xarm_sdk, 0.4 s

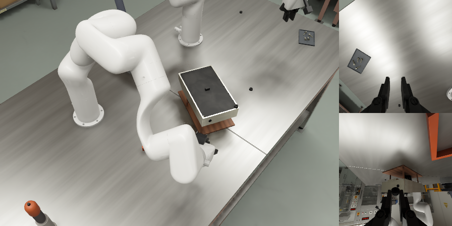R 540 -196 133, -27 74 -62, -94 -35 0, 14. L 430 560 199, 0 0 -100, -46 -89 0, 23. Camera 857 -725 1065, -41 46 -79, 74 67 0
right.set_servo_cartesian([540.1, -195.8, 132.9, 179.9, 51.7, -69.7])
right.set_gripper_position(138)
left.set_servo_cartesian([430.2, 559.5, 199.0, -179.9, -0.2, -27.7])
left.set_gripper_position(216)

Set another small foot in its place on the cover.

right.set_servo_cartesian([506.1, -148.2, 155.6, 179.4, 77.7, -63.4])
right.set_gripper_position(80)
left.set_servo_cartesian([430.0, 559.8, 199.0, -179.9, -0.2, -27.7])
